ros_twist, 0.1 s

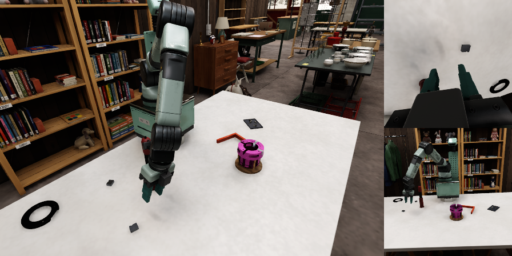R 314 -372 113, -22 -17 -96, -6 -98 19, 40. Camera 724 -660 628, -55 67 -50, 78 63 -3

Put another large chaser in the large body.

twist: {linear: {x: -0.060, y: -0.145, z: -0.063}, angular: {x: 0.15, y: -1.03, z: -0.39}}
gripper: {position: 0.040}
